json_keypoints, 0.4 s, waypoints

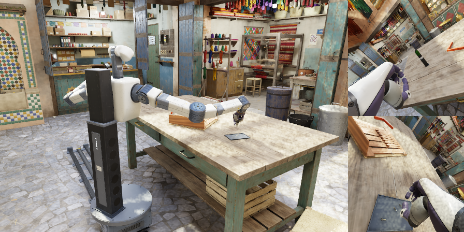R 480 -669 75, 3 1 -100, 87 49 3, 2, tips 18 34 106, 18 59 108, 6 43 74, -10 40 66, -21 39 59. L 479 461 252, 42 -7 -91, -89 16 -42, 0, tips 18 -40 106, 20 -51 108, 7 -44 64, -10 -42 57, -21 -41 52. Base. Camera -1059 -1186 609, 80 53 -28, 56 -83 -1
{"right": {"points": [476.4, -670.7, 194.9, 470.5, -674.3, 74.6, 489.4, -663.7, 75.4], "thumb": [17.5, 34.5, 106.5], "index": [18.5, 59.1, 107.7], "middle": [6.3, 43.3, 74.2], "ring": [-9.9, 40.1, 65.6], "little": [-21.4, 39.0, 59.3]}, "left": {"points": [429.1, 469.9, 360.8, 470.4, 462.9, 247.9, 488.3, 459.8, 256.4], "thumb": [17.5, -40.4, 106.1], "index": [19.7, -51.1, 107.5], "middle": [6.6, -44.4, 64.4], "ring": [-10.4, -42.5, 57.2], "little": [-21.3, -41.2, 52.4]}, "base": [0.0, 0.0, 0.000]}

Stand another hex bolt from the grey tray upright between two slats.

{"right": {"points": [471.2, -678.6, 164.9, 465.9, -681.5, 44.6, 485.2, -672.0, 45.4], "thumb": [17.6, 35.4, 106.3], "index": [18.4, 58.4, 107.4], "middle": [5.7, 43.4, 74.6], "ring": [-9.9, 40.2, 65.9], "little": [-21.4, 39.2, 59.4]}, "left": {"points": [429.0, 470.4, 360.5, 470.1, 463.6, 247.5, 488.0, 460.4, 256.0], "thumb": [18.4, -44.1, 104.0], "index": [19.9, -47.3, 105.0], "middle": [6.6, -44.4, 64.8], "ring": [-10.2, -42.3, 57.2], "little": [-20.6, -40.3, 53.2]}}
